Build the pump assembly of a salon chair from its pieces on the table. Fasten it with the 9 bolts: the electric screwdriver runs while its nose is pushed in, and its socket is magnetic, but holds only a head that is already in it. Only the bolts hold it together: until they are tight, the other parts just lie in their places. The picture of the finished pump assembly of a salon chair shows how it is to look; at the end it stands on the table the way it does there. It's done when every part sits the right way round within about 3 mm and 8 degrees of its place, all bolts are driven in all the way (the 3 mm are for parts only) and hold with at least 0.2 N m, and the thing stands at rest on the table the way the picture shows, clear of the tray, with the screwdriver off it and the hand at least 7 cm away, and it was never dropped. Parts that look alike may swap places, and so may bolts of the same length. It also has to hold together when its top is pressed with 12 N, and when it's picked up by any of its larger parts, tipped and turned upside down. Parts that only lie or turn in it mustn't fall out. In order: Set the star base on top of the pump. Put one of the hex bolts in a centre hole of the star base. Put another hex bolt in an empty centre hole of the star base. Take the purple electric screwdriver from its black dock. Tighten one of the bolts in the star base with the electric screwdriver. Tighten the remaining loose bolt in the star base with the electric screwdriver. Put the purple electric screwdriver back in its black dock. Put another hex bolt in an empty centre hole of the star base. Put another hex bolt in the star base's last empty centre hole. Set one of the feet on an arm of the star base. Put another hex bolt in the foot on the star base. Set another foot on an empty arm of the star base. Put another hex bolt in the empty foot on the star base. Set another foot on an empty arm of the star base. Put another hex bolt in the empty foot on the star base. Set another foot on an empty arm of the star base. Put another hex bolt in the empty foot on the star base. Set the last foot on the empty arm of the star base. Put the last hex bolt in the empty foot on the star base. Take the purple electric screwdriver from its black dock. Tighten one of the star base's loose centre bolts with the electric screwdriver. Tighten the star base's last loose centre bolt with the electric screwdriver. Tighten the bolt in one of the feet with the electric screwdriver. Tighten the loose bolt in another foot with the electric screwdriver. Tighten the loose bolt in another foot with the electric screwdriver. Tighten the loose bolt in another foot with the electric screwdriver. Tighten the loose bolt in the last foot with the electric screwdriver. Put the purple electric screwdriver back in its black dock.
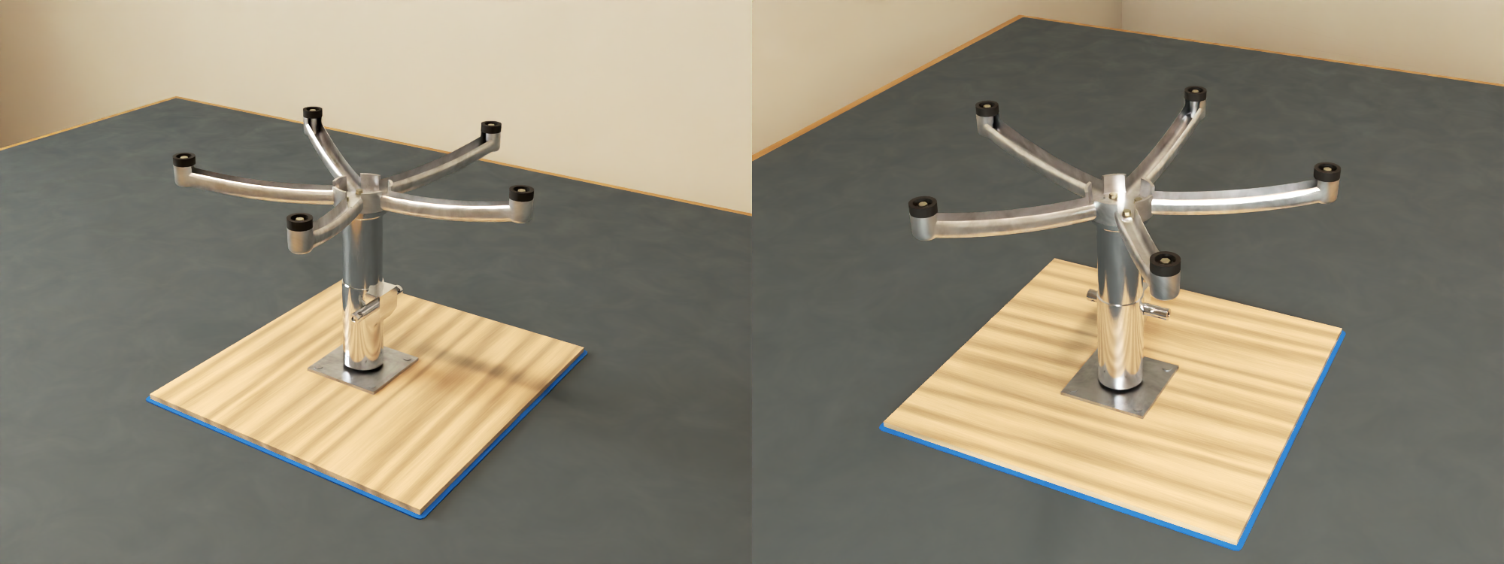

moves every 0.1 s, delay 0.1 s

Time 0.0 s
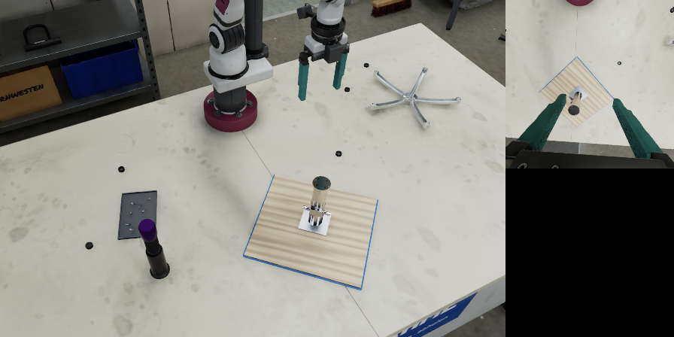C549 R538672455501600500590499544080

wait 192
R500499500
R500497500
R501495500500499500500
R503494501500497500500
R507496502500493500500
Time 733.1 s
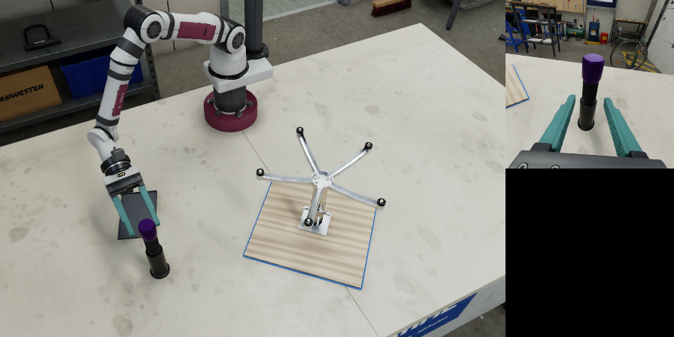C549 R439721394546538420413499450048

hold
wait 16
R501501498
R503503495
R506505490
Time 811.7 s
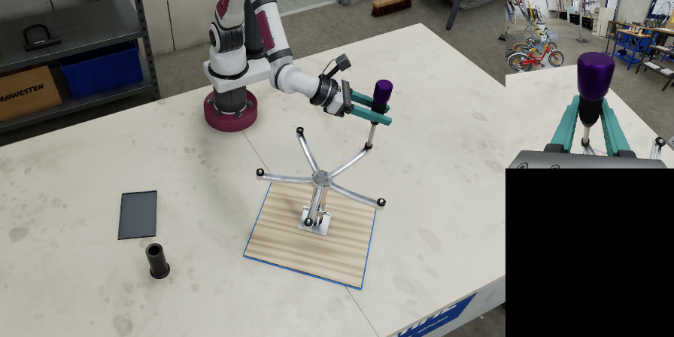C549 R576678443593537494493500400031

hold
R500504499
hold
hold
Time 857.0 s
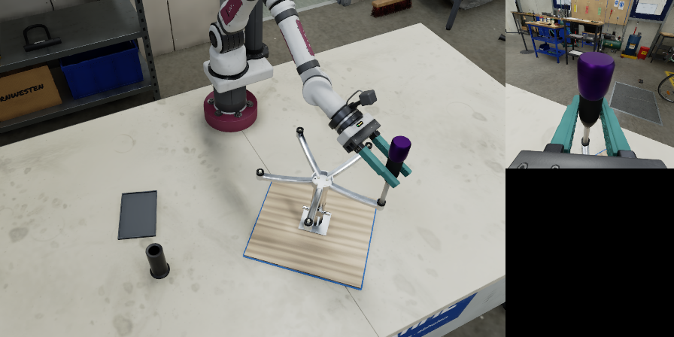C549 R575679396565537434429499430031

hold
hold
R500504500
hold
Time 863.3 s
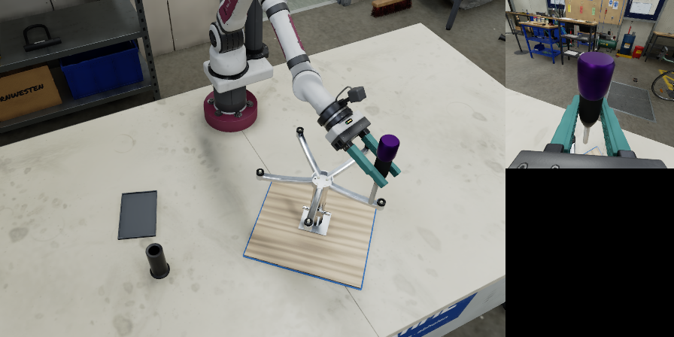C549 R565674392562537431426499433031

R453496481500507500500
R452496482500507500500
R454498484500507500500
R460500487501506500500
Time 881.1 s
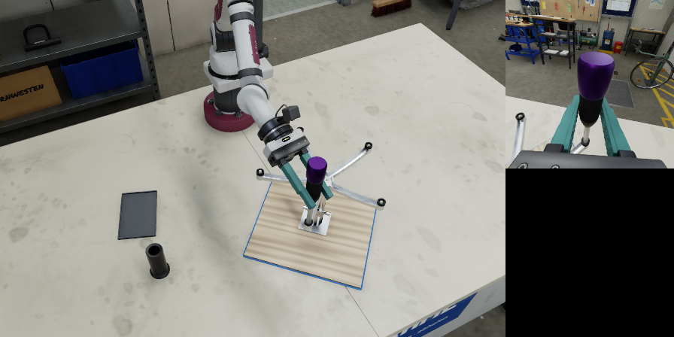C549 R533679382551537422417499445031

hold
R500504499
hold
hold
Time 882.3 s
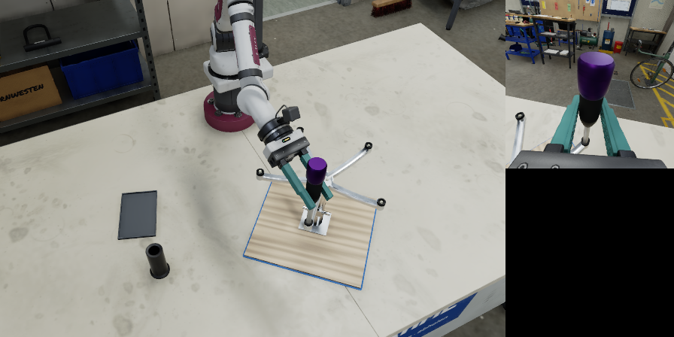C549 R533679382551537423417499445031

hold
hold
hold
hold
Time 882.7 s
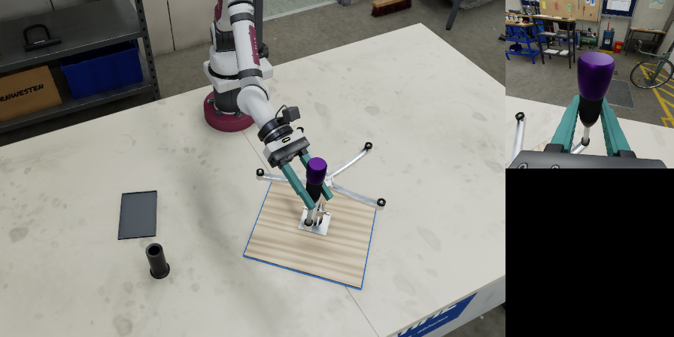C549 R533679382551537423417499445031

hold
hold
hold
hold
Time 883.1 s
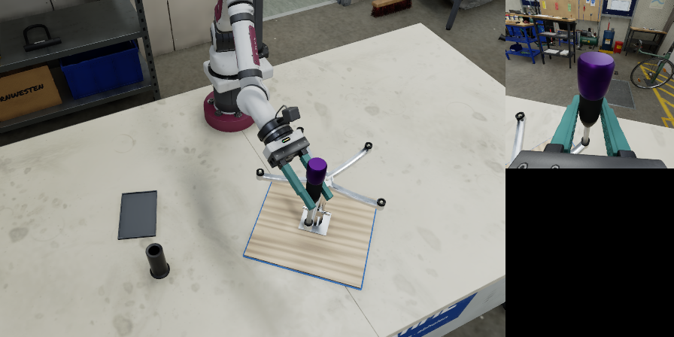C549 R533679382551537423417499445031

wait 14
R500502500
R500500500
R499497500
R499494500
R496491504
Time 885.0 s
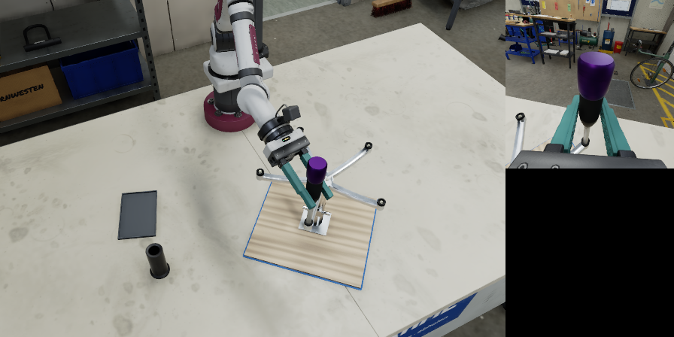C549 R533678382551537423417499445031

R492487510500498501500
R487488519500496500500
R482491526500495500500
R477494532500494500500
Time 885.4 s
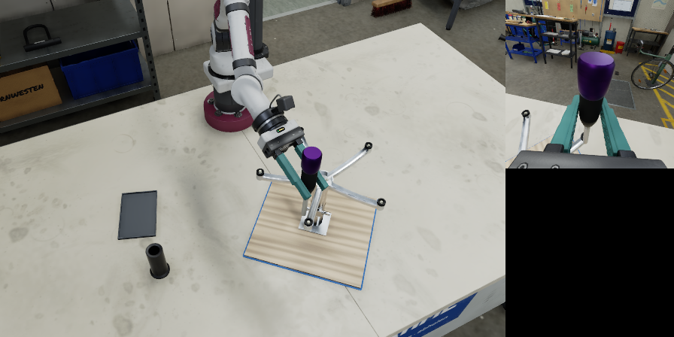C549 R529674386553537424418499442031

R474496536500492500500
R473498538500491500500
R475499538501492500500
R479500534501493500500
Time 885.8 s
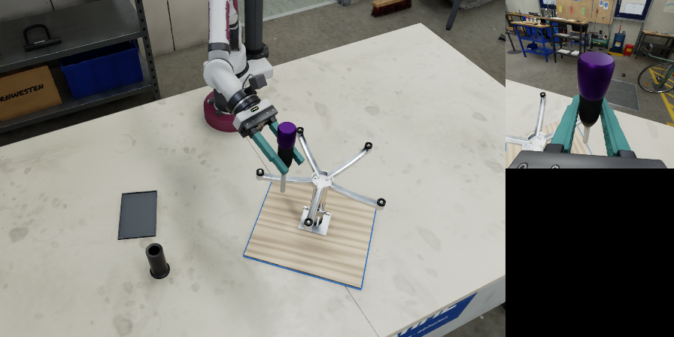C549 R519672401561537429424499435031

R483500529501494500500
R488501521501495500500
R493501512
R497500506500498500500
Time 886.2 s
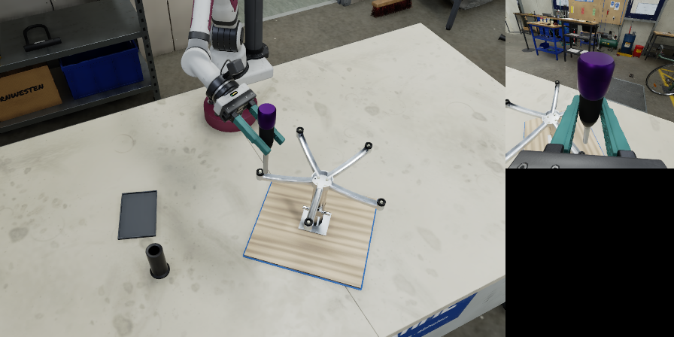C549 R511673413566537435430499428031

R499499503
hold
hold
hold
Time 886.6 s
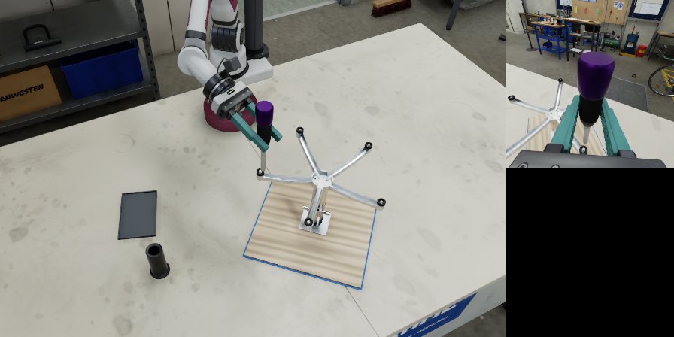C549 R510673415567537436431499427031

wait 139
R499500501
R498502502
R498503503
R498504504
R497505503
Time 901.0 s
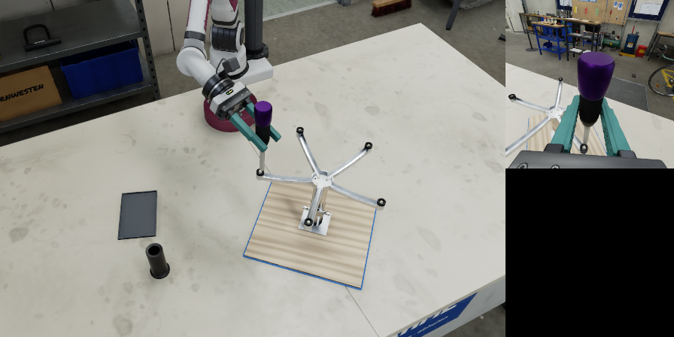C549 R510674416567537436431499427031

R498505502
R499504502
R499503502
R499502501
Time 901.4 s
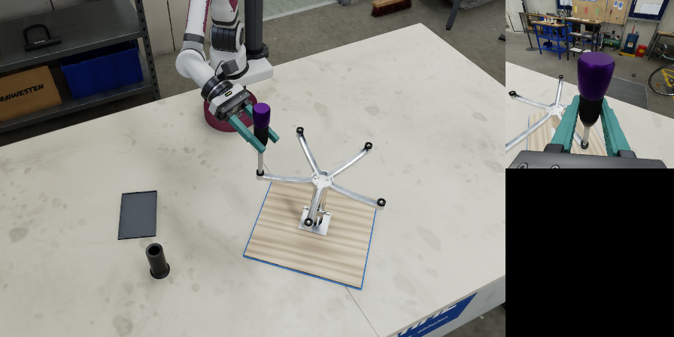C549 R509676417567537436431499427031

R499502501
R500502501
hold
R500500500
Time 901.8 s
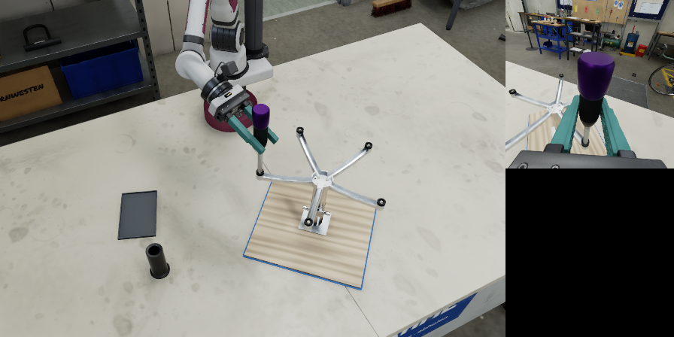C549 R509677417567537436431499427031

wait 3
R500499501
hold
hold
R499500500
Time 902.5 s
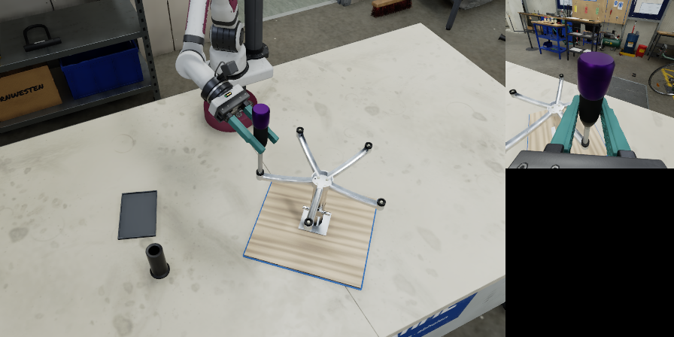C549 R509677418567537436431499427031

hold
hold
hold
hold
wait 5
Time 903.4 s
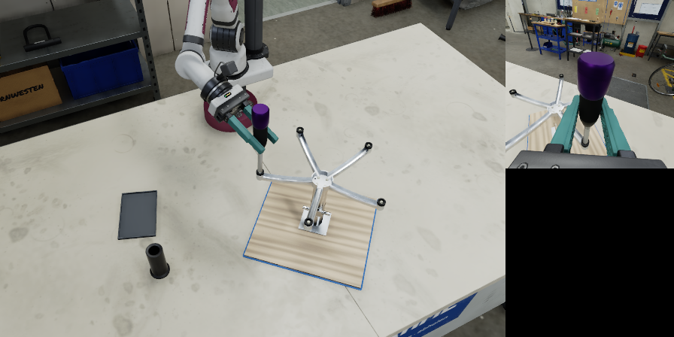C549 R509677418567537436431499427031

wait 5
R500501500
R500502500
R500502500
R500503500
R500503500
R500503500
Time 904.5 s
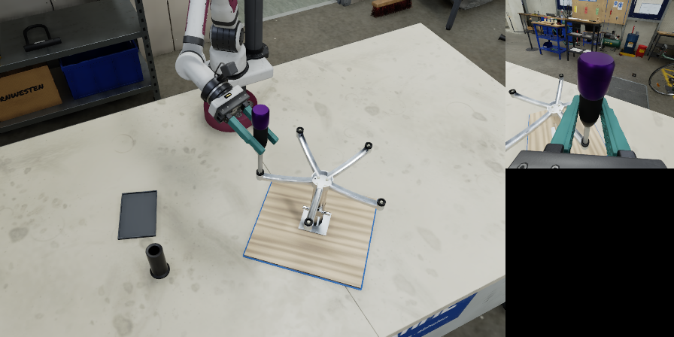C549 R509677418567537436431500427031

hold
hold
R500503500
hold
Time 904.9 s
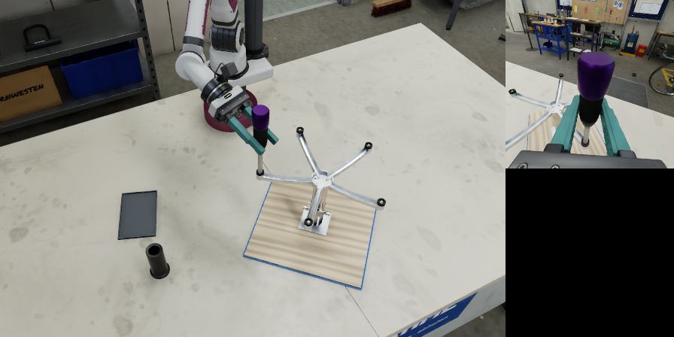C549 R509678418567537436431500427031

hold
hold
hold
hold
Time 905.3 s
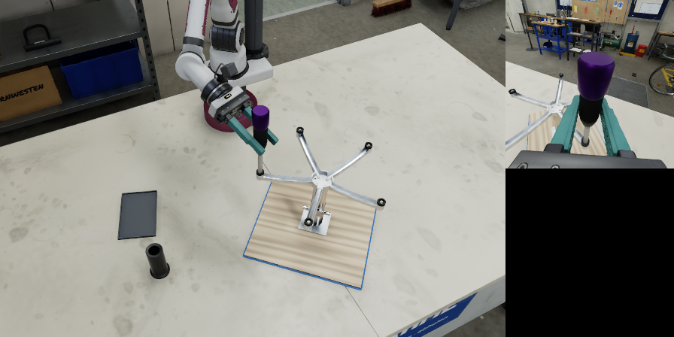C549 R509678418568537436431500427031

R500503500
hold
hold
R500503500
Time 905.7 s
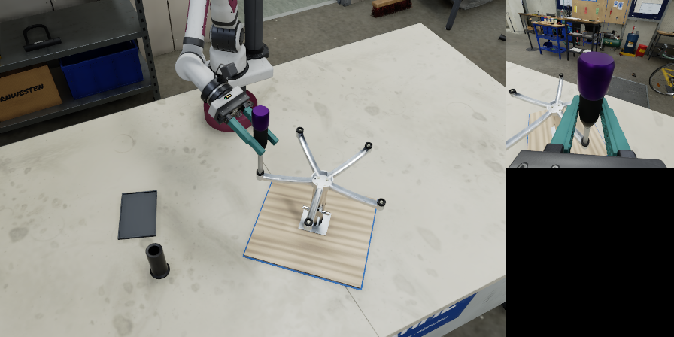C549 R509678418567537436431500427031

hold
hold
hold
R500503500
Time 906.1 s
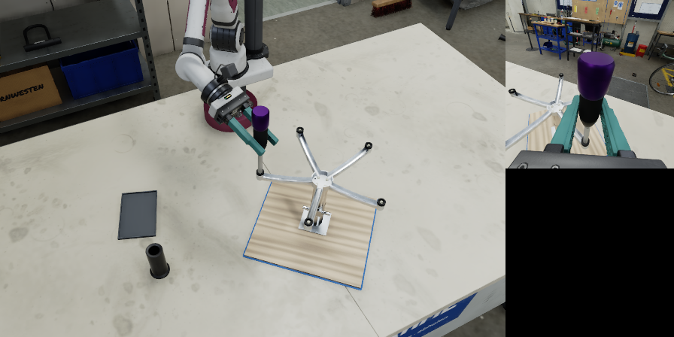C549 R509678418568537436431500427031

hold
R500503500
hold
R500503500
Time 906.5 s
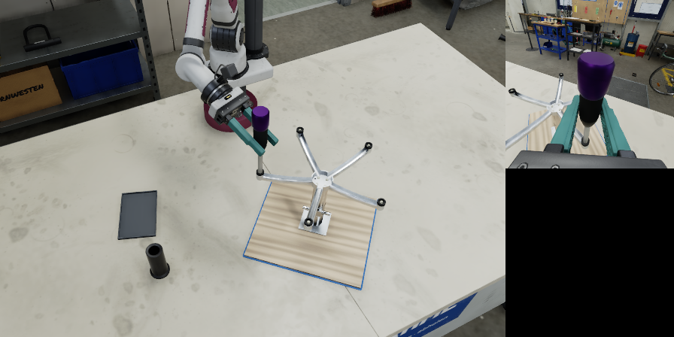C549 R509678417568537436431500427031

hold
R500504500
hold
hold
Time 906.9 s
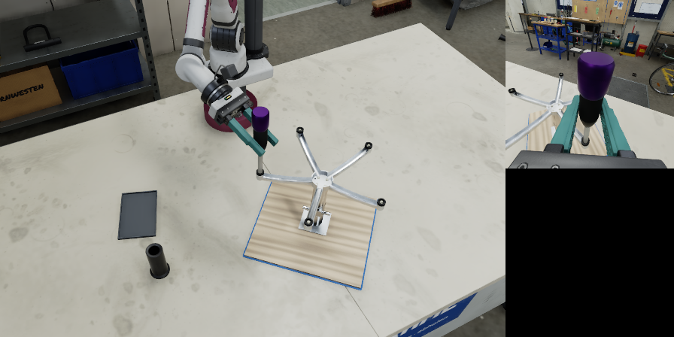C549 R509679417568537436431500427031

hold
hold
hold
R500503500
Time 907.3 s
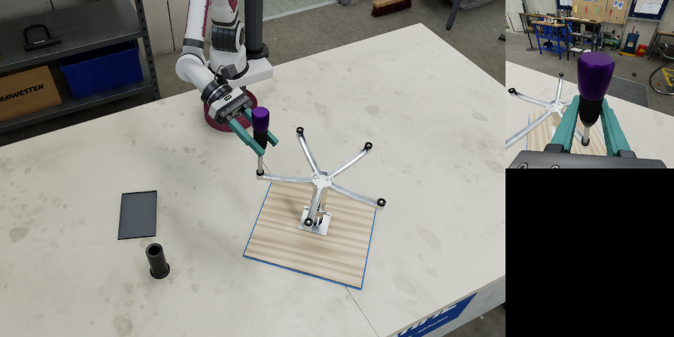C549 R509679417568537436431500427031

hold
hold
hold
hold
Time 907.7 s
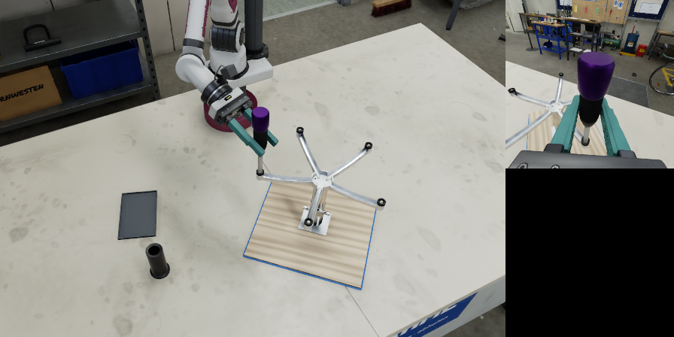C549 R509679417568537436431500427031

hold
hold
hold
hold
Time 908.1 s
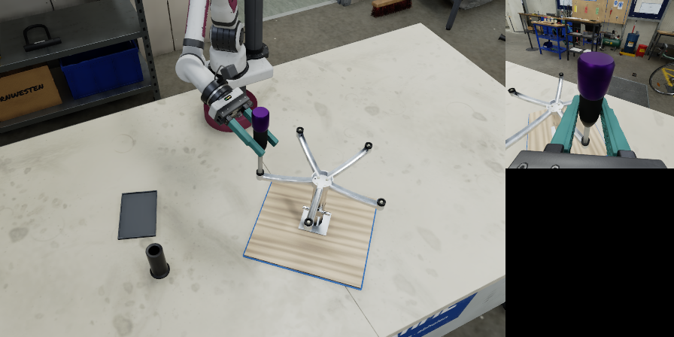C549 R509679417568537436431500427031

hold
R500503500
hold
hold
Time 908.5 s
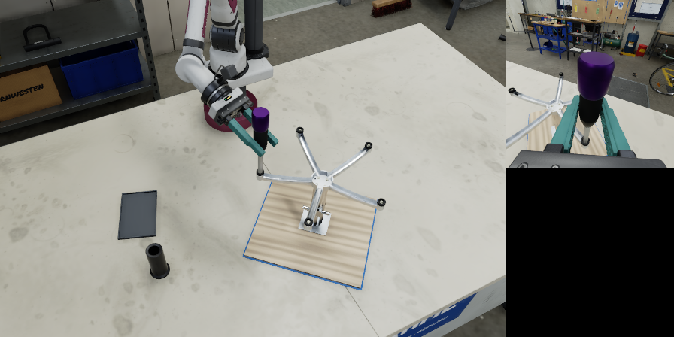C549 R509679417568537436431500427031

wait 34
R500501500
R500499500
R500496500
R500492500
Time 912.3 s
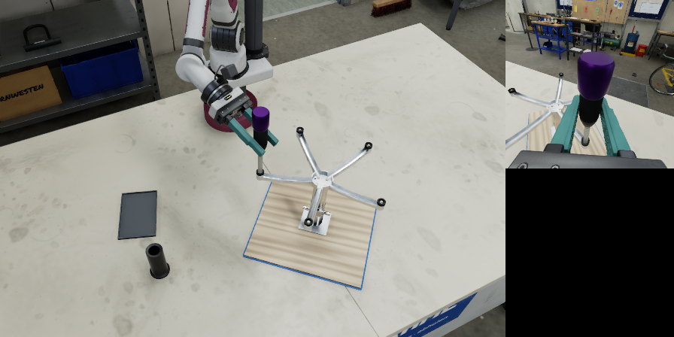C549 R509678417567537436431500427031

R497490496499501500500
R492489490499502500500
R483496483500503500500
R476504477500504500500
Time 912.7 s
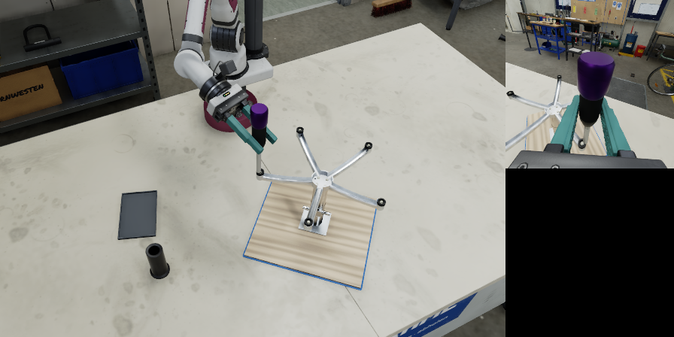C549 R507675416567537435431499428031

R470511473500506500500
R465516471500507500500
R462519470499507500500
R460520471499507501500
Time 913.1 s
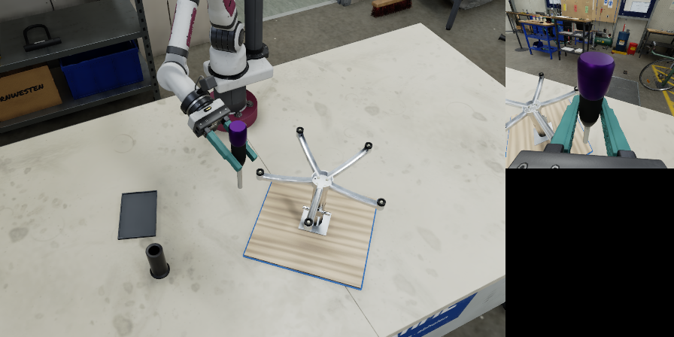C549 R495679405562537431426500433031

R458520473500507501500
R457519474500507500500
R457519476500507500500
R455519478500507501500
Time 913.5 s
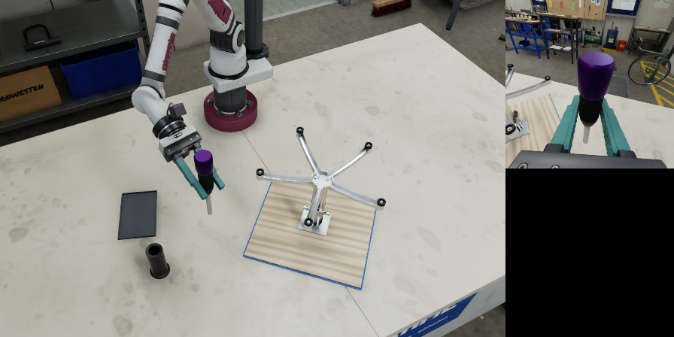C549 R478688393556537426421500439031

R454518480500506501500
R453517481500506500500
R458518485499506500500
R463520489499506501500
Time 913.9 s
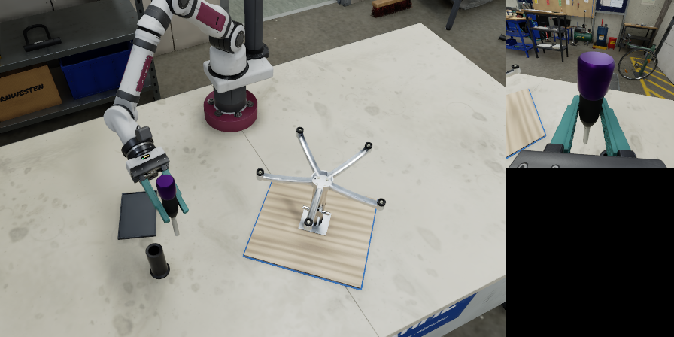C549 R459696384551537422416500445031

R474523493
R485526497500503500500
R493528499
R498530500
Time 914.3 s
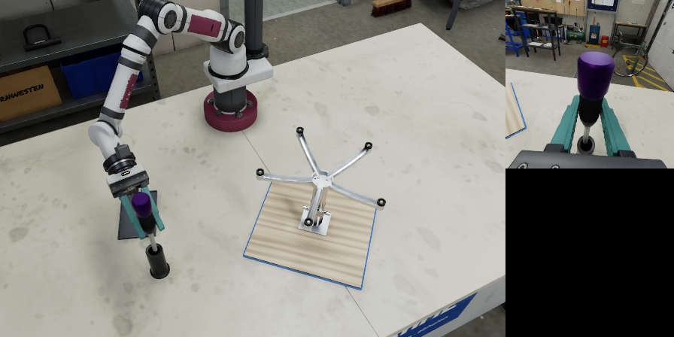C549 R447706381546537419413499450031

R500530500
R501530500
R501526500
R501522500
